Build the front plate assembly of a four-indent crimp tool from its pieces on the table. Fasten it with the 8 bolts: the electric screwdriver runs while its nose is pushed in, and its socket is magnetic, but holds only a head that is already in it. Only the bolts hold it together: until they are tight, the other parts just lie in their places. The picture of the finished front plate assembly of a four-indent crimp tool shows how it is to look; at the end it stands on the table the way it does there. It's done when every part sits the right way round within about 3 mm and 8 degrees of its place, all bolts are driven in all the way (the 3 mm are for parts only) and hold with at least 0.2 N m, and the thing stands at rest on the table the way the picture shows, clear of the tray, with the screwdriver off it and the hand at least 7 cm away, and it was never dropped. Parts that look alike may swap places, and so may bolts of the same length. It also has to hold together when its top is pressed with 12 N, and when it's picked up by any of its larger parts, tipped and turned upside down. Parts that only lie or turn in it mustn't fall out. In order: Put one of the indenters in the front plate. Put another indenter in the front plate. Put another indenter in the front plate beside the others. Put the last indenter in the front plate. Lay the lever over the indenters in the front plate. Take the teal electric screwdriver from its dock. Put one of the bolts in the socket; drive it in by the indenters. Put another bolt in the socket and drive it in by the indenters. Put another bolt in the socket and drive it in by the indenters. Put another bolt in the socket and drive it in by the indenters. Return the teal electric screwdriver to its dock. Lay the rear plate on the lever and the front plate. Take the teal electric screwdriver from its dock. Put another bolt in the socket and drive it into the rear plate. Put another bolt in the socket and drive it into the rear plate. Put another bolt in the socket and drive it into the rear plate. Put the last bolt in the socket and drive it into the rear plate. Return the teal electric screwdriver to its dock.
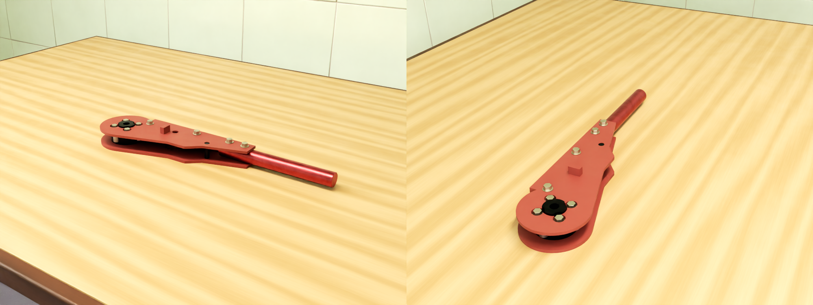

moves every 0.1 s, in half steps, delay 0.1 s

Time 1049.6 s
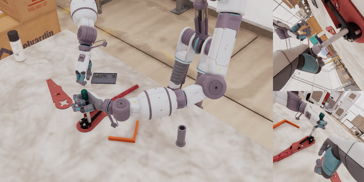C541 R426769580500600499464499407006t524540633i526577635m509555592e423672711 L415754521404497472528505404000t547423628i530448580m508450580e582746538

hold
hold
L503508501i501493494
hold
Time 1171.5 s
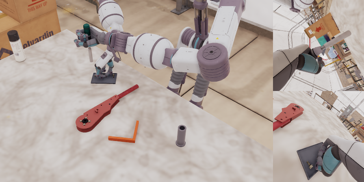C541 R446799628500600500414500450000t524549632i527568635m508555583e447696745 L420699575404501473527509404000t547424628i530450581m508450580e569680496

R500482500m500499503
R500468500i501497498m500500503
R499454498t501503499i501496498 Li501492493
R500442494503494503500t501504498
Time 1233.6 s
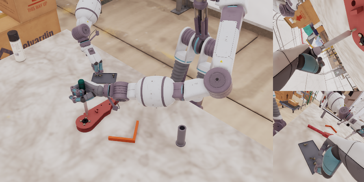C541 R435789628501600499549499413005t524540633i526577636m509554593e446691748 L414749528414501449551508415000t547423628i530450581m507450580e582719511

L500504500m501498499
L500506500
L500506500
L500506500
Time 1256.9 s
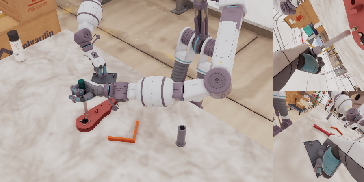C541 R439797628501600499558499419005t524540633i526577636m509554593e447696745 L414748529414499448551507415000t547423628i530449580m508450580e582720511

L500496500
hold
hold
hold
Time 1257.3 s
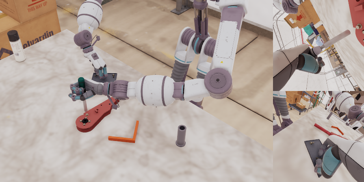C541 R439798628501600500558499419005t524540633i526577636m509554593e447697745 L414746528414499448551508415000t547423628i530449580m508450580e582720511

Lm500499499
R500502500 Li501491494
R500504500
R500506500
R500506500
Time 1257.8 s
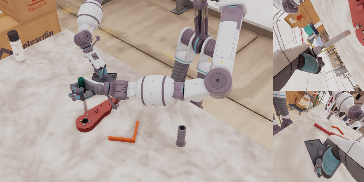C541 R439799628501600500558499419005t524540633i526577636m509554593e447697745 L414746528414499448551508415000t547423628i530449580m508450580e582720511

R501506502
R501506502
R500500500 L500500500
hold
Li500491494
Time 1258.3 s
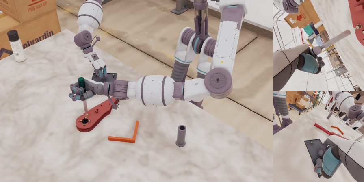C541 R439799628501600500558499419005t524540633i526576635m509554593e447698744 L414746528414499448551508415000t547423628i530449580m508450580e582720511

hold
hold
Lm500499498
hold
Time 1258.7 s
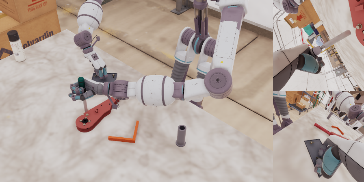C541 R439799628501600500558499419005t524540633i526577635m509554593e447698744 L414746528414499448551508415000t547423628i529449580m508450580e582720511

Li502492494
R501500502t500502500i500498500
Rt500500499i500499500
Rt500502499i500497499m500500498
Rt501504498i501495498m500499496
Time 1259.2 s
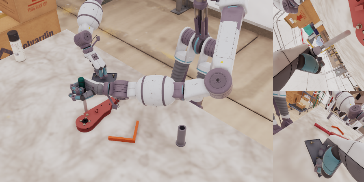C541 R439799628501600500558499419004t524541633i526575635m509554593e447698745 L414746528414499448551508415000t547423628i530449580m508450580e582720511

Rt501505498
Ri501496499m500500496
Rt500503499m500500496
R502502499t500503500i500498500m500500496
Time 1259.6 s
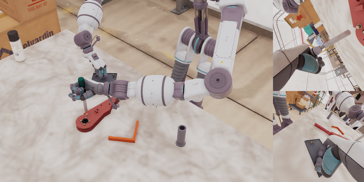C541 R439799628501600500558499419000t525546631i528570633m509554588e447698745 L414746528414499448551508415000t547423628i530449580m508450580e582720511

Rm500500496 Lm500499499
R500502500t499497503i499503502m500500499
Rt499497502i499502502m500501508
Rt500500501i500499501m500501508
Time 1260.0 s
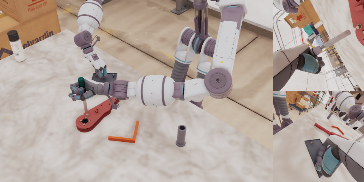C541 R439799628501600500558499419000t525546632i527570634m509554584e447698744 L414746528414499448551508415000t547423628i530449580m508450580e582720511

R500502500t500504499i500497499m500501503
Rt500501500i500501500m500500499
R500500500i500501501m500500502
Ri500502502 L500498500
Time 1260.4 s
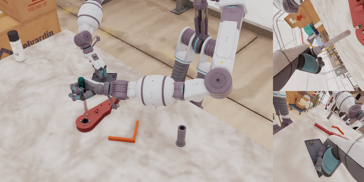C541 R439799628501600500558499419000t524547632i527569634m509554590e447698744 L414746528414499448551508415000t547423628i530449580m508450580e582720511

Rt500499501
hold
Ri499501501
hold
Lm500500499
Ri499502501
Rt500502500i500499501
Rt500505500i501496501
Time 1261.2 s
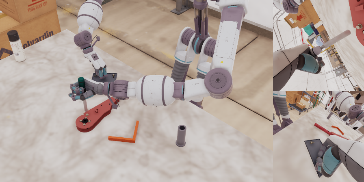C541 R439799628501600500558499419000t524546634i527570635m509554593e447698744 L414745529414499448551508415000t547423628i530449580m508450580e582720511

R500500500i501495500
Rt500500499i500500499 Lm500499498
Rt500502498i500498498m500500499
Rm500500496
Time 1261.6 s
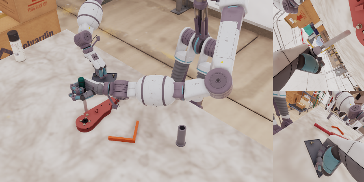C541 R439799628501600500558499419000t524548634i528568636m509554593e447698744 L414746528414499448551508415000t547423628i530449580m508450580e582720511

Rt501503498
Rm500500496
Rm500500496
Rt501503499i501497499m500500496
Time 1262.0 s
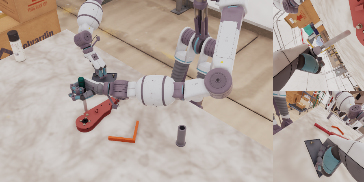C541 R439799628501600500558499419000t524548633i527568635m509555588e447698744 L414745529414499448551508415000t547423628i530449580m508450580e582720511

Rt500503499m500500496
Rm500500497
Rm500500497 Li500491494
hold
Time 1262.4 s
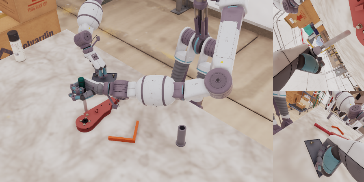C541 R439799628501600500558499419000t524548633i528568635m509555583e447698744 L414745529414499448551508415000t547423628i530449580m508450580e582720511

hold
R500500500
R500494500m500500502
R500482500t501504499m500500504 Li502492494
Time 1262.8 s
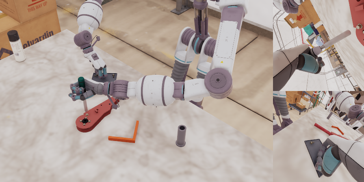C541 R439799628501600500558499419000t524548633i528568635m509555582e447698744 L414746529414499448551508415000t547423628i529449580m508450580e582720511

R500466500t501504498i500496498
R499452498498500501500t501505498
R499438492493498505500i501495497m500500501
R500430483488494509500t501506498i501494497 Lm500499499
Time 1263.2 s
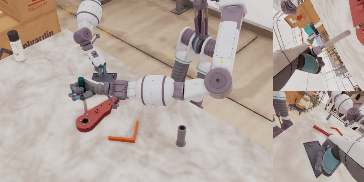C541 R439791628501600499558499419000t524549633i527568635m509555586e446692747 L414745528414499448551508415000t547423628i530449580m508450580e582720511

R502440471480492516500t501506497
R502456465474490521500t501507497i501493496
R501466463471488524500i501492496m500500499
R498468462469486525500t502508496i502492495 L500498500
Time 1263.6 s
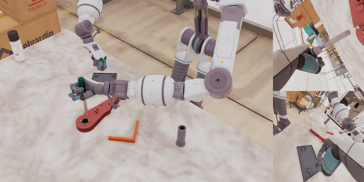C541 R439780621489598484564495423000t524549633i527568635m509555586e446687750 L414746528414499448551508415000t547423628i530449580m508450580e582720511

R500468461469488525500i502491495 L500486500
R500468460468488523500t501509496m500500499 L500472500m500500499
R500470461469488525500t501509495i501490494 L502450506
R498472460469488525500t501510495m500500499 L505436518501504497500
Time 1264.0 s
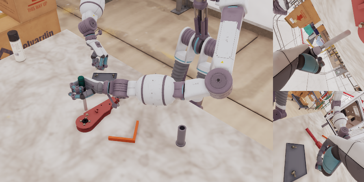C541 R438773612476589462572490431000t525549633i528568635m509555585e448686752 L414742529414499448552508415000t547423628i530449580m508450580e583719510

R500472460469488525500i503489494 L505428541502508499500e494450468
R498472460469488525500t502511494m500500499 L508428561502510499500
R500474460469488525500i502488493 L511432579501512497500
R498472460469488525500t502512493i500488492m500500499 L512430581501514497500m500499499e478428465
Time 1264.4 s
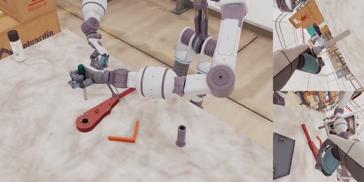C541 R437767603466574442579489440000t525549633i531567636m509555584e450691753 L415728538412500453547508412000t547423628i530449580m508450580e581708504

R500472460469488525500t502513493i500487492m500500499 L510428584501514497500
R500472460469486525500t503513493 L510432584502514499500e469432475
R499472458469486525500t502514492i498487491m500500499 L509432584502514499500
R497472458469488525500t504513493i495490493 L509434580501514497500
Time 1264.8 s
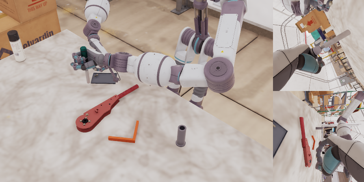C541 R437760594461553424586491450000t523550633i535564634m509555583e458705752 L417714556408500461538508408000t547423628i530449580m508450580e576695499

R495470459469490525500t505510495i495492495 L508428578499514498500
R496472461469490525500t507507497i497494496m500500501 L511438573501514497500e469436491
R497480465474490521500t506504498i497496498m500500502 L511474558501512497500
R498484471480494516500t506503498i500497498m500500503 L507508536e491506505
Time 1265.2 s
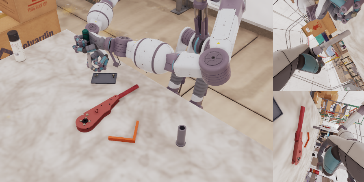C541 R436753585461528412591495459000t521550633i528567636m509555583e469724747 L419701572405501470530508405000t547423628i530449580m508450580e570684497

R498492484t504504498m500500504 L504530516502504499500e499528509
R499496492497500503500t503505498 L500528506
Ri501495497 L501516502
Rt502506497i501494497 L501506502
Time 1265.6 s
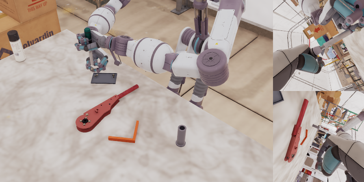C541 R436751581462520410592498461000t525549634i527568636m509554587e471727744 L420706575404501473527509404000t547423628i530449580m508450580e570689499

Rt501507497i501493496
Rm500500499 L500500500499500498500m500499498
Rt501508496
Ri502492495
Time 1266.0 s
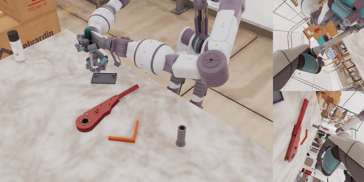C541 R436751582462520410592498460000t525549634i527568636m509555587e471727745 L420706575404501473527508404000t547423628i530449580m508450580e570689498

Rt502509496i502491495m500500499 Li501491494
Rt502509495
Rt502510495i502490494m500500499 Lm500499499
Rm500500499
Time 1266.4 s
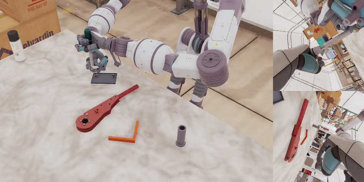C541 R436751582462520410592498460000t525549634i528568636m509555586e471727745 L420706575404501473527508404000t547423628i530449580m508450580e570689498

Rt501511494i501489493
Rm500500499
Rt502512494i502488493m500500499
Rt502512493m500500499
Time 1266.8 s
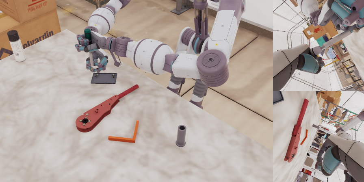C541 R436751582462520410592498460000t525549634i527567636m509555585e471727745 L420706575404501473527508404000t547423628i530449580m508450580e570689498

Rt502513493i503487492m500500499
Rm500500499
Rt502514492i503486491m500500498
hold
Rt502515492i503485491
Ri503485490
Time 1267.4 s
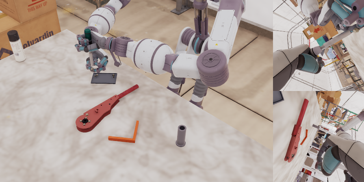C541 R436751582462520410592498460000t525549634i528567636m509555582e471727745 L420706575404501473527508404000t547423628i530449580m508450580e570689498

Rt502516491i503484490m500501499
hold
Rt503517490i504483489
Rm500500499
Ri504482488 Lm500500499
Rt503518489m500500499
Rm500500499
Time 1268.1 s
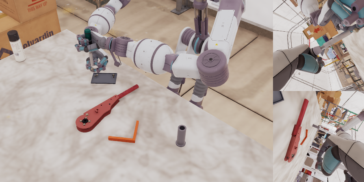C541 R436751582462520410592498460000t525549634i527567636m509555581e471727745 L420706575404501473527508404000t547423628i530449580m508450580e570689498

Rt503519489i504481487m500500499
Rm500500499
hold
hold
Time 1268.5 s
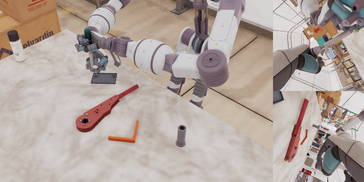C541 R436751582462520410592498460000t525550634i528567636m509555579e471727745 L420706575404501473527508404000t547423628i530449580m508450580e570689498

hold
hold
Rm500500499 Lm500499499
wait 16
Ri504480486
hold
hold
hold
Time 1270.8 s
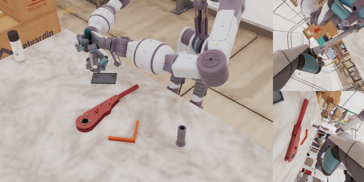C541 R436751582462520410592498460000t525550634i528567636m509555578e471727745 L420706575404501473527508404000t547423628i530449580m508450580e570689498

Lm500499498
hold
hold
hold
hold
Lm500500499
hold
hold
hold
hold
hold
hold
hold
hold
hold
Lm500499499
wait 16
L500500496
L498500490
L498502488
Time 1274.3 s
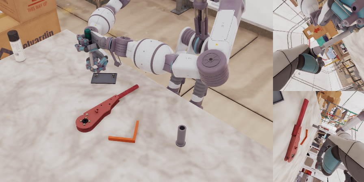C541 R436751582462520410592498460000t525550634i528567636m509555578e471727745 L420706575404501473527508404000t547423628i530449580m508450580e570689498

L500506494
L501508497m500499498
Rt502518489 L499508498
R501498502 L499504498
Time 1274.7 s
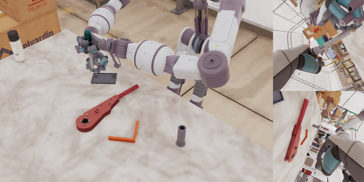C541 R436751582462520410592498460000t525550634i528567636m509555578e471727745 L420708574404501473527508404000t547423628i530449580m508450580e571691499

L500506500i502492494
hold
L500504500
L500504500
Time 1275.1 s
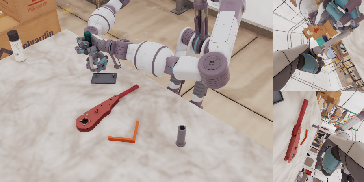C541 R436751582462520410592498460000t525550634i528567636m509555578e471727745 L419709574404501473527508404000t547423628i530449580m508450580e571692499

L500506500
L500504500
L500504500500500500500i501491494m500499499
L501504502
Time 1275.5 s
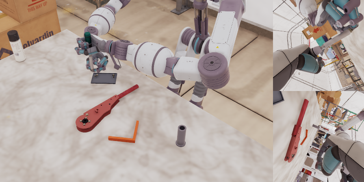C541 R436751582462520410592498460000t525550634i528567636m509555578e472727745 L419710574404501473527508404000t547423628i530449580m508450580e571693499

hold
hold
Li501491494
hold
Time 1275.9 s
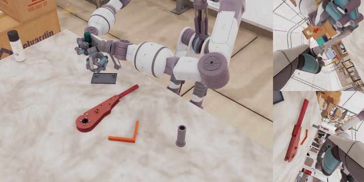C541 R436752582462520410592498460000t525550634i528567636m509555578e472727745 L419710574404501473527508404000t547423628i530449580m508450580e571693499

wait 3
Ri504480485
hold
Lm500499500
hold
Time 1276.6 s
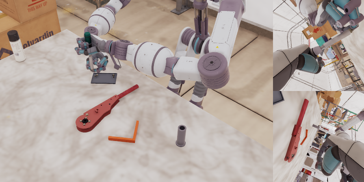C541 R436751582462520410592498460000t525550634i528567636m509555578e472727745 L419710574404501473527508404000t547423628i530449580m508450580e571693499

hold
Ri504480485 Lm500500499
Rt502518490
Li501492494
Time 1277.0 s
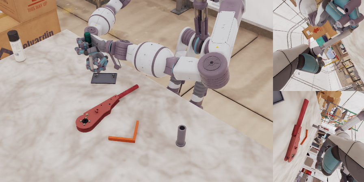C541 R436751582462520410592498460000t525550634i528567636m509555578e472727745 L419710574404501473527508404000t547423628i530449580m508450580e571693499

hold
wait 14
L500498500
L502494499
hold
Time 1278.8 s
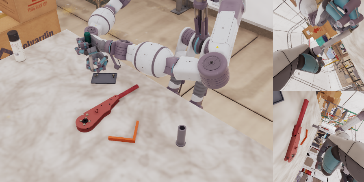C541 R436751582462520410592498460000t525550634i527567636m509555578e472727745 L419709574404501473527508404000t547423628i530449580m508450580e571692499

L501498502
Rt502518490 L501502502
L500504500
L500504500
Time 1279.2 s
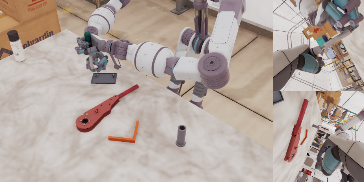C541 R436751582462520410592498460000t525550634i527567636m509555578e471727745 L419709574404501473527508404000t547423628i530449580m508450580e571693499

L500504500
hold
Lm500499498
L501502502
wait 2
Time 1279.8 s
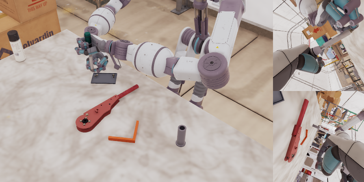C541 R436752582462520410592498460000t525550634i527567636m509555578e472727745 L419710574404501473527508404000t547423628i530449580m508450580e571693499

hold
hold
hold
hold
Lm500499499
hold
hold
hold
Lm500500499
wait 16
L501504502499500503500e502512506
L501506502
Ri505479484 L501508502
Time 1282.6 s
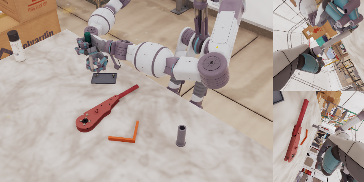C541 R436751582462520410592498460000t525550634i527567636m509555578e472727745 L419710574404501473527508404000t547423628i530449580m508450580e571693500

Lm500499500
L501506502
Rt501518490
Lm500499499
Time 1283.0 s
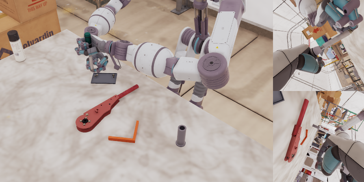C541 R436752582462520410592498460000t525550634i527567636m509555578e472728745 L419711574404501473527508404000t547423628i530449580m508450581e571693500

L501506502i501491494
hold
hold
Lm500500499
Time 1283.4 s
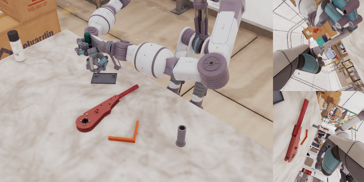C541 R436752582462520410592498460000t525549634i527567636m509555578e472728745 L419711574404502473528508404000t547423628i529449580m507450580e571694500

hold
L503506501
hold
hold
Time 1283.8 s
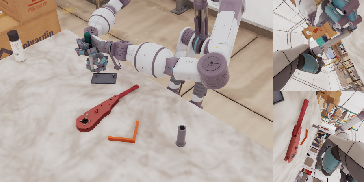C541 R436752582462520410592498460000t525549634i527567636m509555578e472728745 L419711574404502473528508404000t547423628i529449580m507450580e571693500

L501506502m500500498
hold
hold
L501506502
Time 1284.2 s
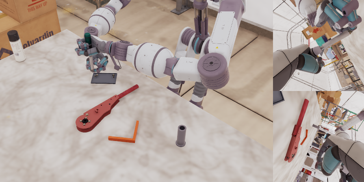C541 R436752582462520410592498460000t525549634i528567636m509555578e472728745 L419711574404502473528508404000t547423628i529449580m507450580e571694500

L501508502m501500499
hold
Rt500518490
L501506502
